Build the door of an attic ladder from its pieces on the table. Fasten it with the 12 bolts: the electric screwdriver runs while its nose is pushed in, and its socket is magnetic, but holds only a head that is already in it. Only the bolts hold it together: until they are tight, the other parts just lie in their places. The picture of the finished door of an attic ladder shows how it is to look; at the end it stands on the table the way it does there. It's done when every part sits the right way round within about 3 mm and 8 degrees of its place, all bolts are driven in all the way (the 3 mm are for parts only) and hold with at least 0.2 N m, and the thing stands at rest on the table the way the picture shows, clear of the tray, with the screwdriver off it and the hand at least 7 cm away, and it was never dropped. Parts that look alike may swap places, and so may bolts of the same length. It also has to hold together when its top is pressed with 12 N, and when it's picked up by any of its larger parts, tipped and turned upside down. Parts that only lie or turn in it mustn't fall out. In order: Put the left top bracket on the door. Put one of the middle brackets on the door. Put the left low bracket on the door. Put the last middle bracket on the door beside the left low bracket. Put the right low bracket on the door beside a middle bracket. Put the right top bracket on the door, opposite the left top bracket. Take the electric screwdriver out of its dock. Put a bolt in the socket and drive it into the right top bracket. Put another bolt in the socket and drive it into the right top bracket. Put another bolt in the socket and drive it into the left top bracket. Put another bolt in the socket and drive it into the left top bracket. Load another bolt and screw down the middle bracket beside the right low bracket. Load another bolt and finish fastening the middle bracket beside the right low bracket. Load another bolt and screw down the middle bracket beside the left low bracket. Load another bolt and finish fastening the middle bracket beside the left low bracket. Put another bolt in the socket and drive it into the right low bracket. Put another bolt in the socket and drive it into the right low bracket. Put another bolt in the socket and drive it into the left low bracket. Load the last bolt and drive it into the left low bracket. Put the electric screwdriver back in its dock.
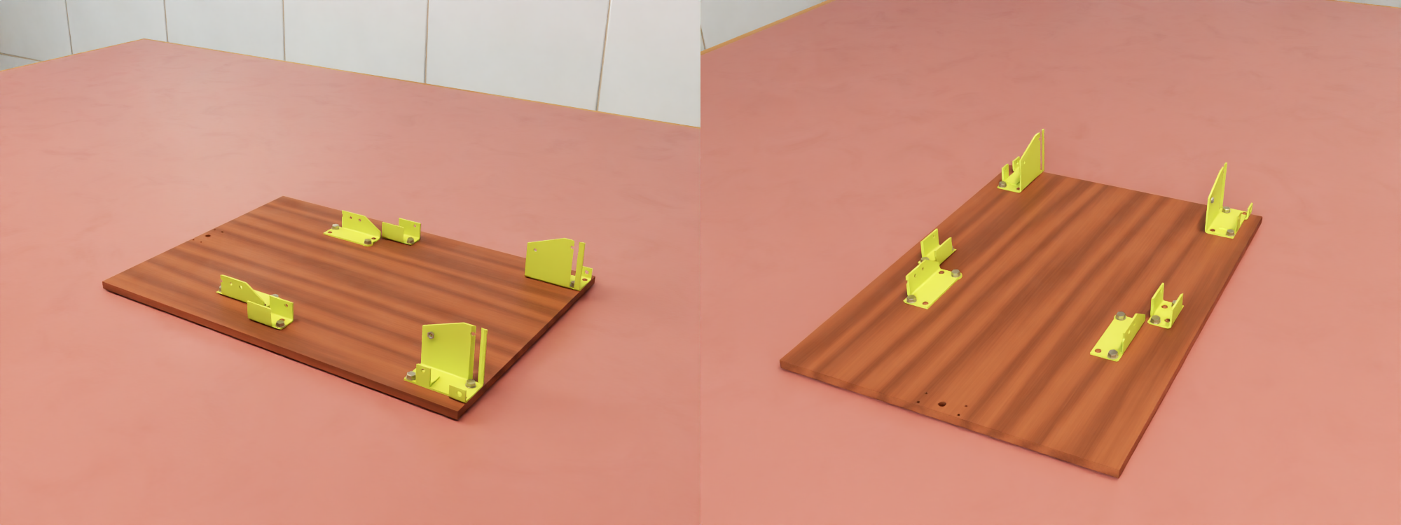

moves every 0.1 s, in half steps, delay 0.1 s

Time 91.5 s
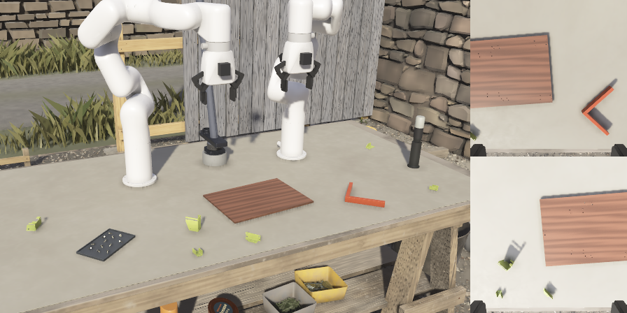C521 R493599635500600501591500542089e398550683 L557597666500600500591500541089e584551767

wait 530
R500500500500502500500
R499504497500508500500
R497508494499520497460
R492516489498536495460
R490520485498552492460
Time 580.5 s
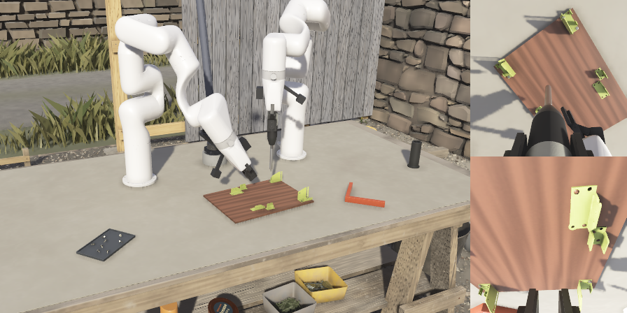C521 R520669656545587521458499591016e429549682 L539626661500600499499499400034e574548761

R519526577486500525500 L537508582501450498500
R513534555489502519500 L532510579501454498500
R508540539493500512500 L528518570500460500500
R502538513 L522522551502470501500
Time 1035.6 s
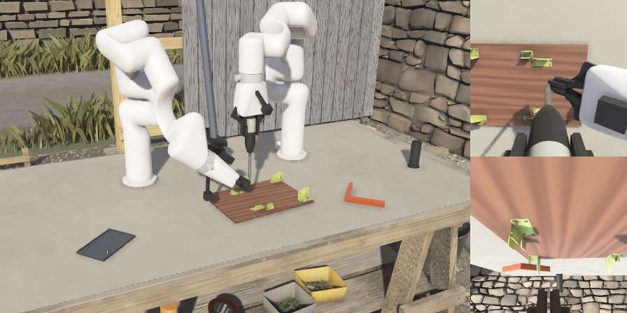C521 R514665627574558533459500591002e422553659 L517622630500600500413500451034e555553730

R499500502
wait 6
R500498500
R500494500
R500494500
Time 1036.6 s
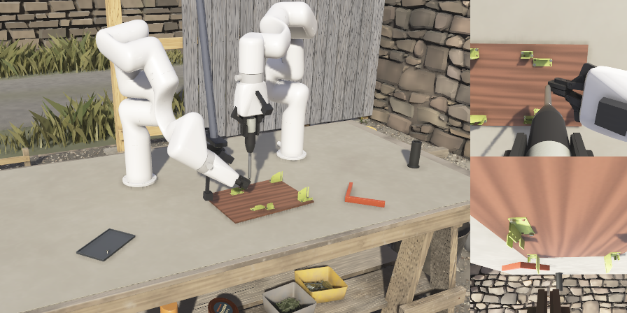C521 R514665628574558534459500591002e422552660 L517622630500600500413500451034e555553730

R500494500
hold
R500494500
hold
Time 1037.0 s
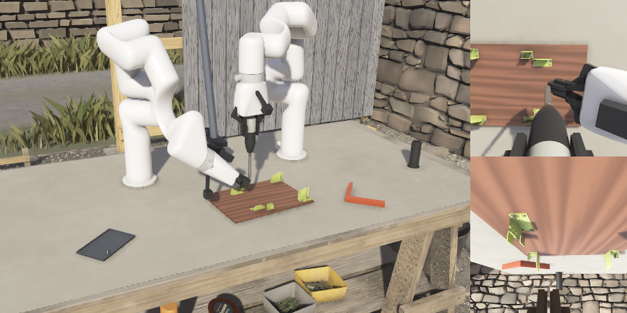C521 R514664628574558534459500591002e422552661 L517622630500600500413500451034e555553730

hold
hold
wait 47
R500500500500500500514
R500500500500500500510
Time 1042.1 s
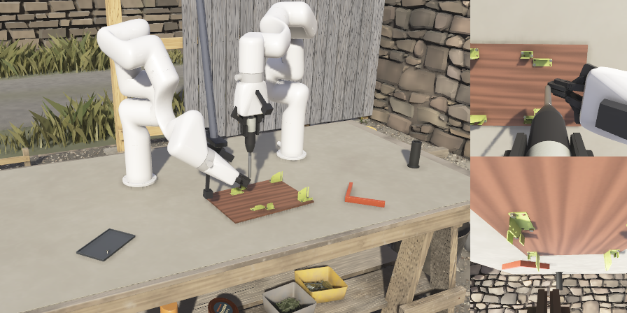C521 R514664628574558533459500591002e422552661 L517622630500600500413500451034e555553730

hold
hold
hold
hold
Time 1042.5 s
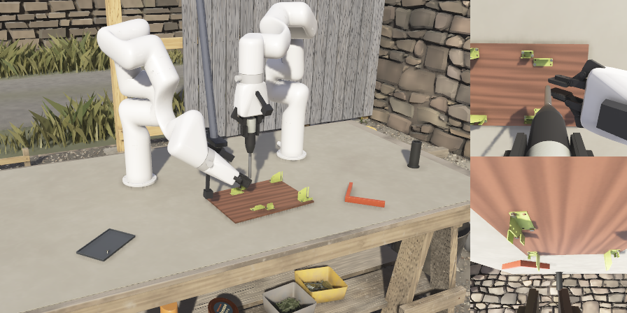C521 R514664628574558533459500591016e422552661 L517622630500600500413500451034e555553730

R498500499
R493500496
R488498493
R485496494
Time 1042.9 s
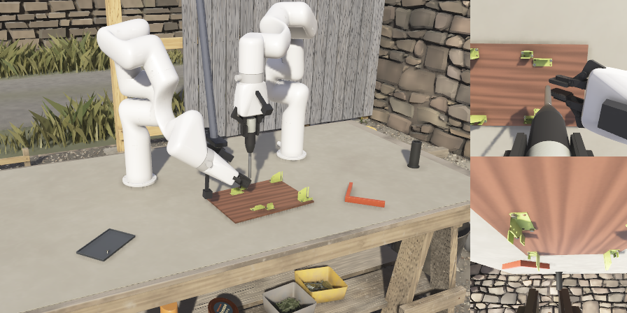C521 R513663627574558534459499591016e422552662 L517622630500600500413500451034e555553730

R487496495
R489498494 L499500502
R493500496498498499500 L493502508500496500500
R498500499496498498500 L488506518500490500500
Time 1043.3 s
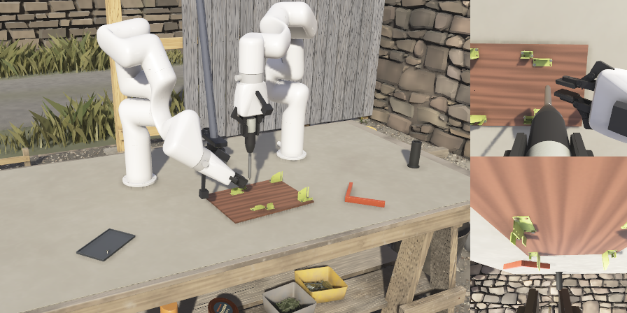C521 R510663626574558534459500591016e422551663 L517622630500600500414500450034e555553730

R502500501490492497500 L479512530500484500500
R501500503482482495500 L474520543500478500500
R504502502472472489500 L466528554500472500500
R502504501461462483500e491506484 L461530563500468500500
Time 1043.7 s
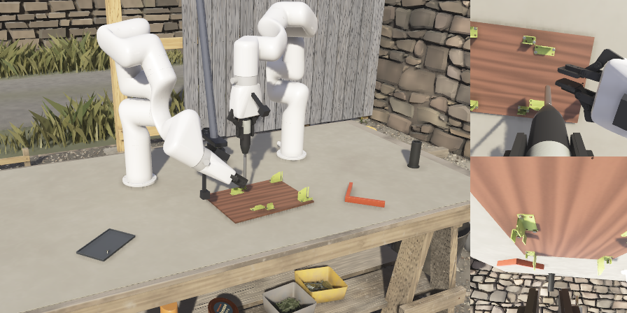C521 R510663626573559535449513585016e422551662 L512627638500600500422500437034e556551735

R503504504453454481500 L460534565500466500500
R502504501452452480500 L463536559500470500500
R504504505454450479500 L469536547500474500500
R502506501456452480500 L481536531500482500500
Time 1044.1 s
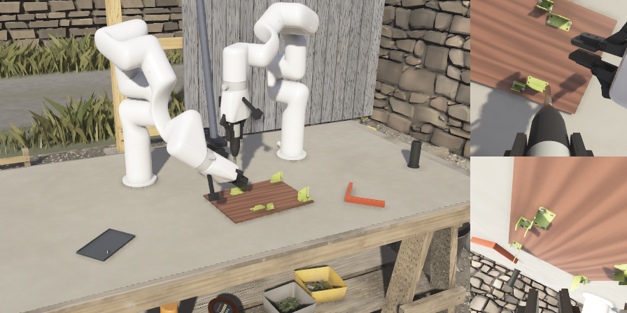C521 R511664627569561539429546554016e421553659 L504634650500600499438500422034e558550740

R504506502455452478500 L490532518
R501506503456450476500 L495524509502498501500
R502504501456450476500 L499512502
R502504501454448475500 L500504500500498500500
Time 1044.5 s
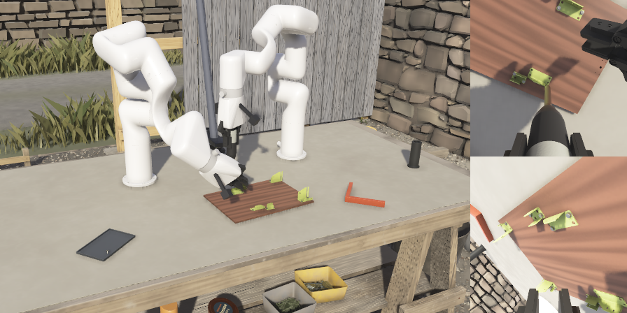C521 R511665627565563543427568509016e420554656 L503640653500600500441500419034e558550740

R503506504456448476500e490508481
R504506502457448474500 L500498500
R504504502460448473500 L500498500
R503504504461446472500
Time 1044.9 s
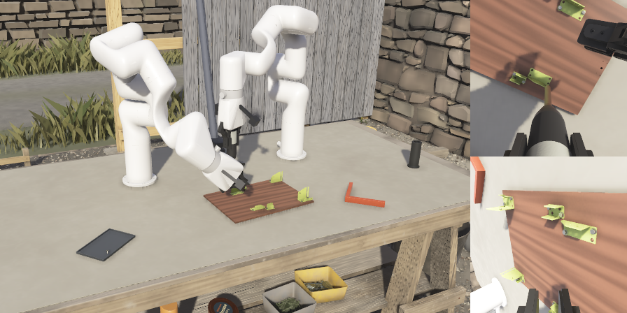C521 R512666628560565546447576462016e418556651 L503640653500600500442500419034e558550740

R501506503459446471500
R501506503461446472500
R504504502462446470500
R502504501464446471500
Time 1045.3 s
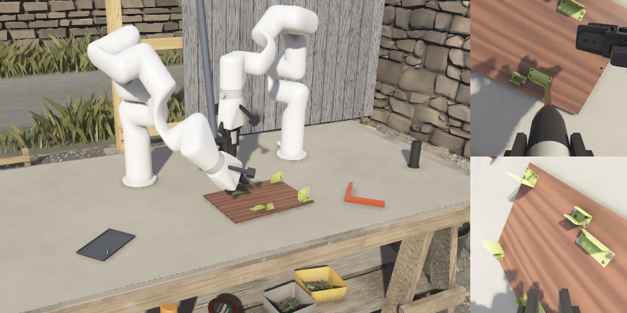C521 R512668628555567550485567427016e417558647 L503640653500600500442500419034e558550740

R502504501465446472500
R502504501466446470500
R503506504467446468500
R503506504467446468500
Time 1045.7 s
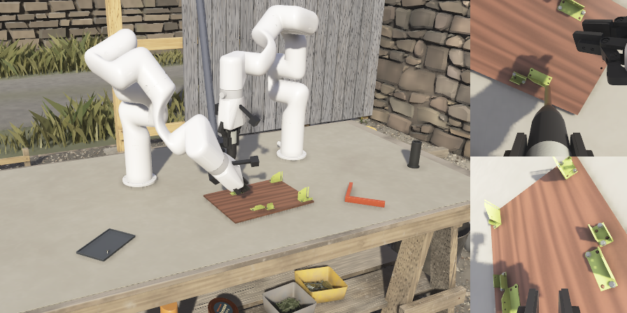C521 R513669629550568554529545416016e415561643 L503640653500600500442500419034e558550740

R502504501469446469500
R501504503470446467500
R502508501472448468500
R503518504475452470500
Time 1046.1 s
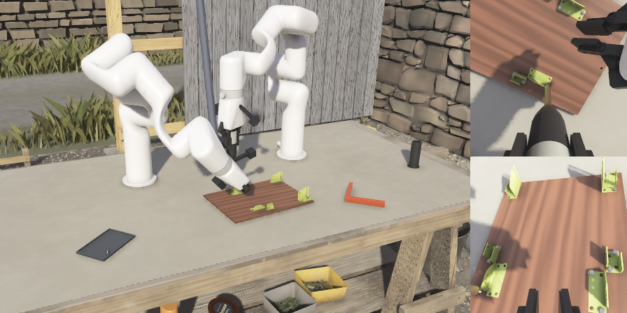C521 R513670629544570556568515428016e413565638 L503640653500600500442500419034e558550740

R502528501482464479500
R499536502489478487500
R502534501494490494500
R500530500
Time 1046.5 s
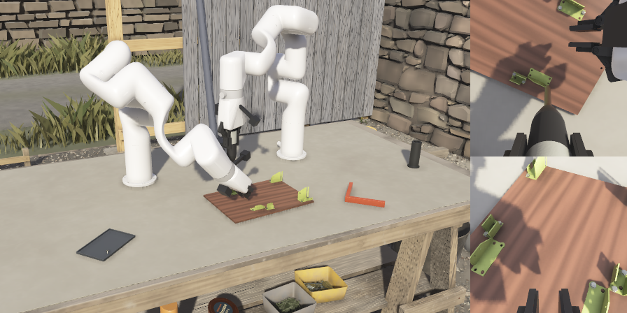C521 R513677629541570558581501441016e413570632 L503640653500600500442500419034e558550740

R500518500
R498510499500500500500
hold
hold
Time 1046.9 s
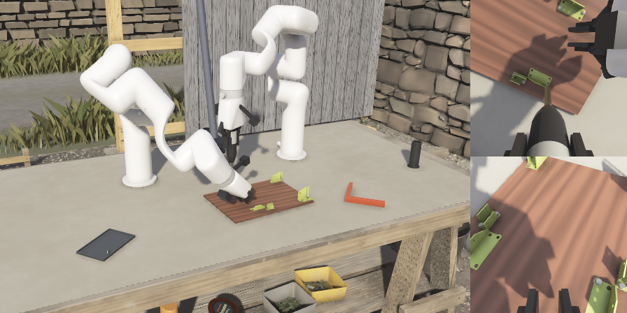C521 R513679629541570558581501442016e414572631 L503640653500600500442500419034e558550740

hold
hold
hold
hold
hold
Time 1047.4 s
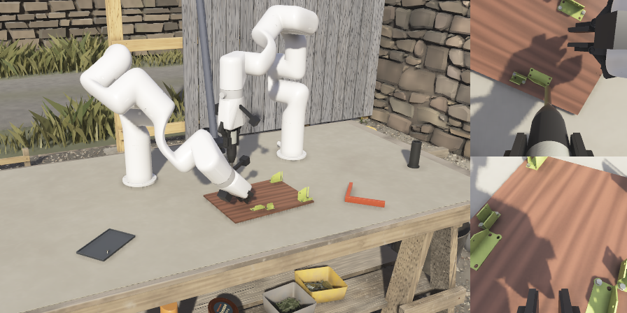C521 R513679629541570558581501442016e414572631 L503640653500600500442500419034e558550740

hold
hold
hold
hold
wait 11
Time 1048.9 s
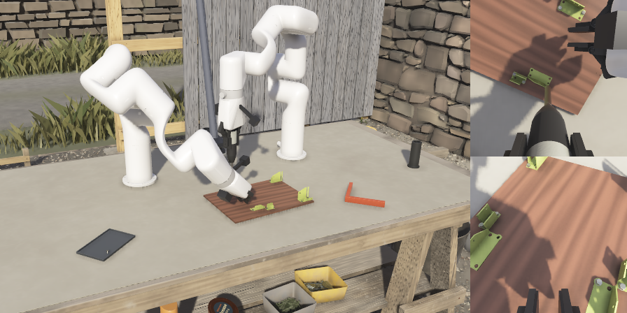C521 R513679629541570558581501442016e414572631 L503640653500600500442500419034e558550740

hold
hold
hold
hold
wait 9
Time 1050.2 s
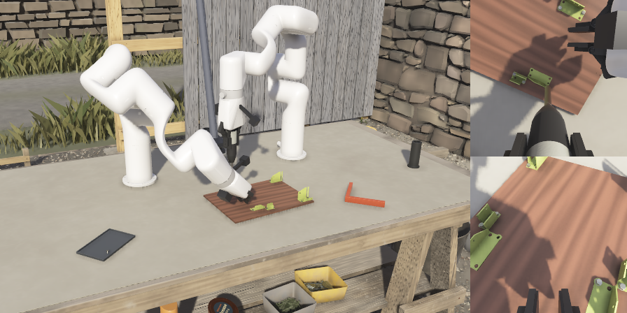C521 R513679629541570558581501442016e414571631 L503640653500600500442500419034e558550740

hold
hold
hold
hold
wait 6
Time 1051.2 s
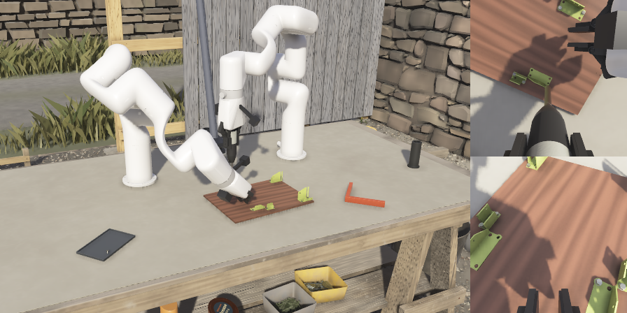C521 R513679629541570558581501442016e414571631 L503640653500600500442500419034e558550740

hold
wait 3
R500502500 L500502500
R500508500 L501508498
R500514500 L501516498
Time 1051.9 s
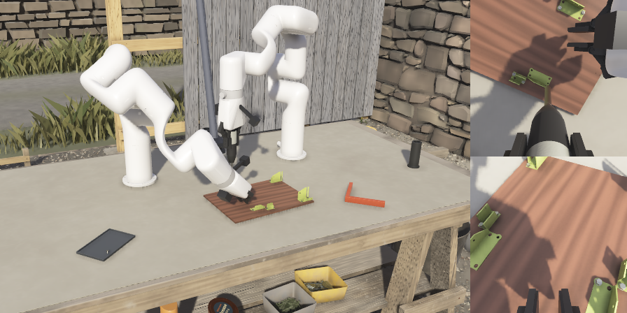C521 R513680629541570558581501442016e414572630 L503641653500600500442500419034e558550739

R502512501 L498518499
R502508501 L497514501
R500506500 L499510502
R498506499 L501506503
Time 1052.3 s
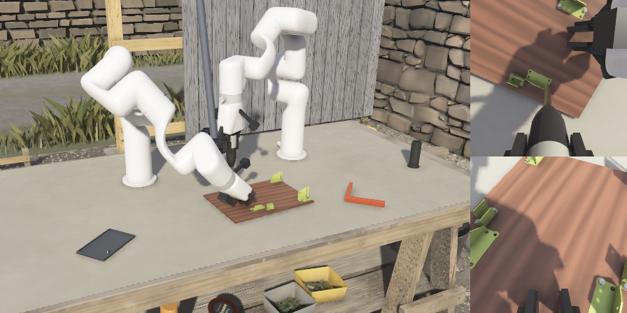C521 R514682629541570558581501442016e414573629 L502644653500600500442500419034e557550739

R500504500 L501504503
R499504502 L500502500
hold
L500502500
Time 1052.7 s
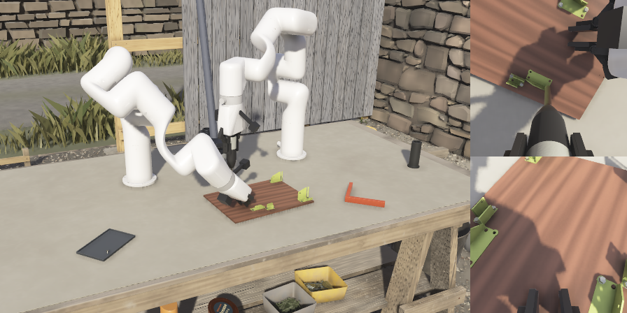C521 R514682629541570558581500442016e414573629 L503645653500600500442500419034e557550738

hold
hold
L500500500
L500502500
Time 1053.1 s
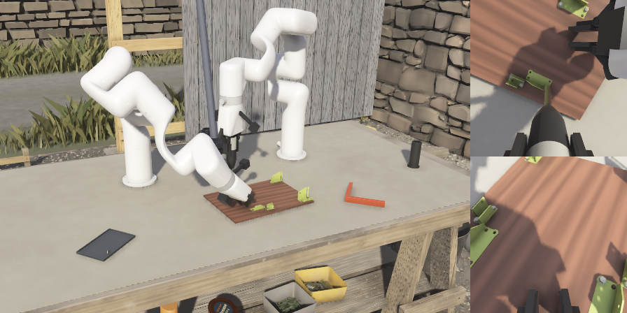C521 R514682629541570558581500442016e414573629 L502645653500600500442500419034e557550738

L500502500
hold
L500500500
hold
hold
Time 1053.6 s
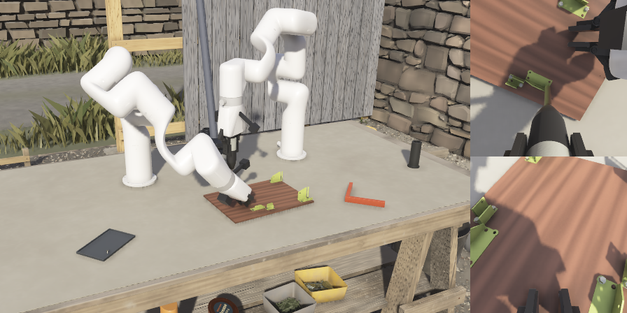C521 R514682629541570558581500442016e414573629 L502646653500600500442500419034e557550738

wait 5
R497506501 L500502500
R497508501 L500506500
L499508502
R496510503 L501512503
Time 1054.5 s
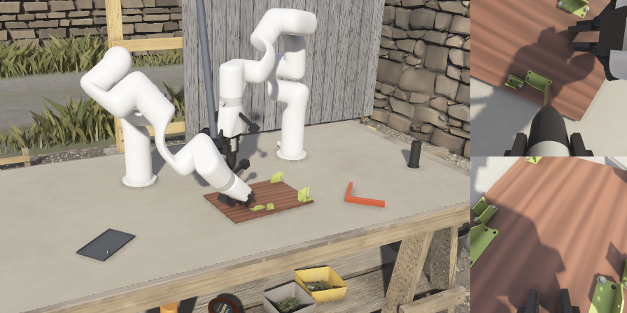C521 R514682629541570558581500442016e414573629 L502646653500600500442500419034e556550738

R496512503 L501514503
L503514504
hold
L503514504
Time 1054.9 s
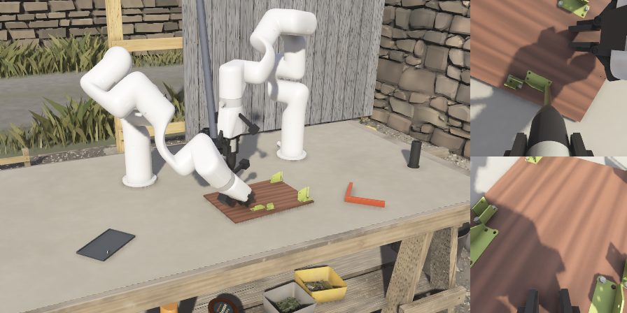C521 R514682629541570558581500442016e414573629 L502647653500600499442500419034e556550738

hold
hold
hold
hold
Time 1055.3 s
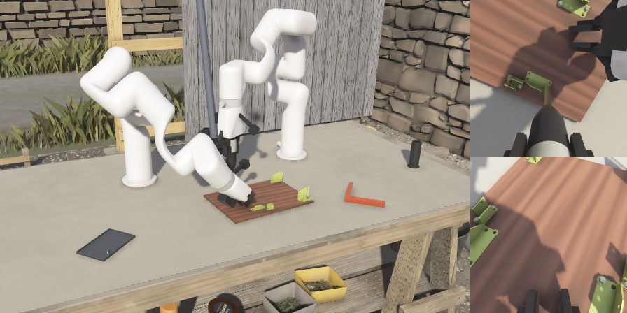C521 R514682629542570558581500442016e414573629 L502647653500600500442500419034e556550738

hold
hold
hold
L503512506
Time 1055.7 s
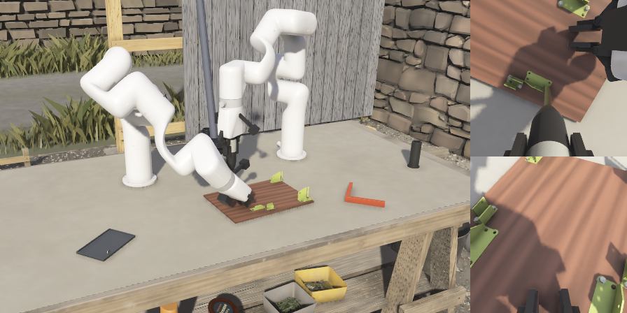C521 R514682629542570558581500442016e414573629 L502647653500600500442500419034e556550738

hold
hold
hold
L503512504
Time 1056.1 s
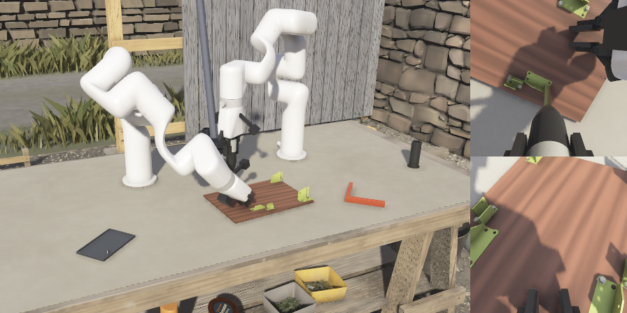C521 R514682629542570558581500442016e414573629 L503647653500600499442499419034e557550738

hold
hold
hold
L503512504
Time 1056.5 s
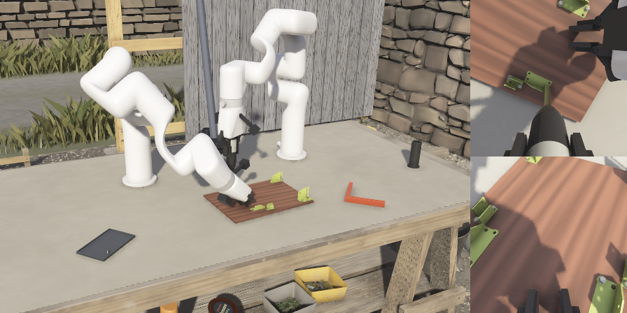C521 R514682629542570558581500442016e414573629 L503647653500600499442499419034e557550738

hold
hold
L503512504
hold
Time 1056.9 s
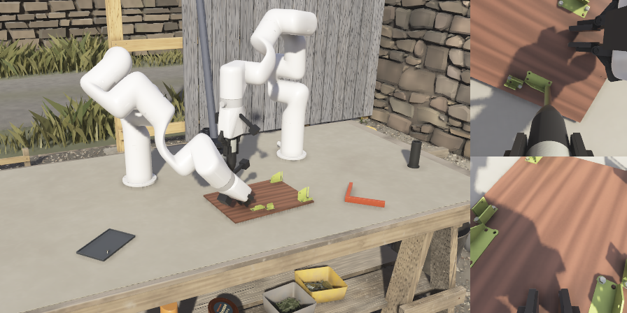C521 R514682629542570558581500442016e414573629 L503647653500600499442499419034e557550738

L503514504
hold
hold
hold
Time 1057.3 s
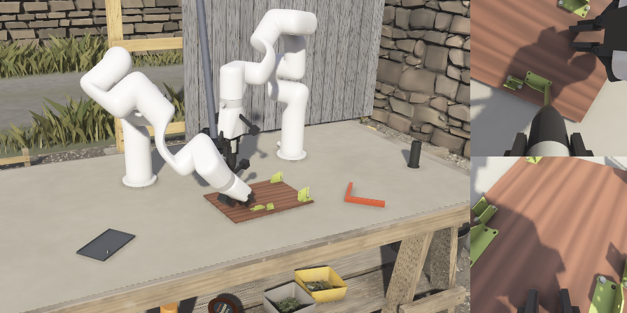C521 R514682629542570558581500442016e414573629 L503648653500600499442499419034e557550738

hold
hold
hold
L503512504
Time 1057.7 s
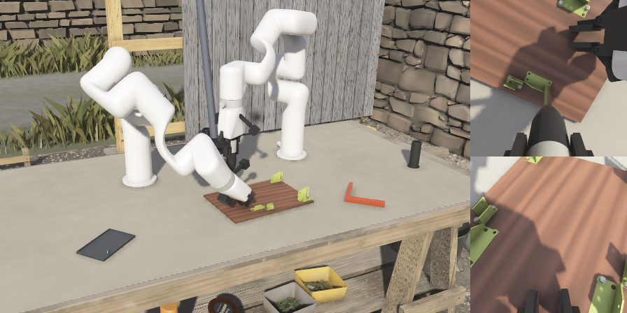C521 R514682629542570558581500442016e414573629 L503648653500600499442499419034e556550738

hold
hold
hold
hold
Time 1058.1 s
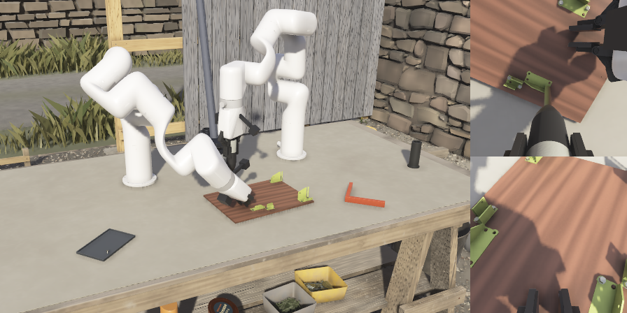C521 R514682629542570558581500442016e414573629 L503648653500600499442499419034e556550738

hold
hold
hold
hold
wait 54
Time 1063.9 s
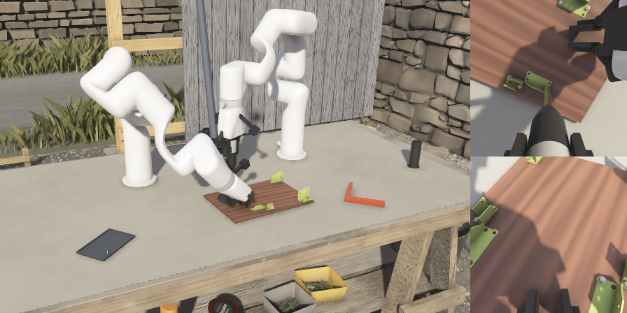C521 R514682629542570558581500442016e414573629 L503648653500600499442499419034e556550738

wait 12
L503510504
L503506504
L504502502
L502498501
